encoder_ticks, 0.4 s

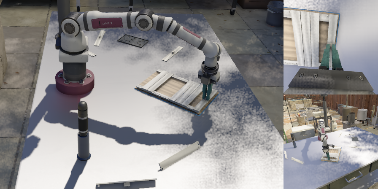R joints 19 72 41 -11 76 86, 559 -154 35, 10 12 -99, 77 -64 0, 7. Camera 69 -1439 925, 13 82 -56, 99 -12 7
2265,2865,2512,1917,2907,3021,7

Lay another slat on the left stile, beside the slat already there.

2265,2865,2512,1917,2908,3021,20
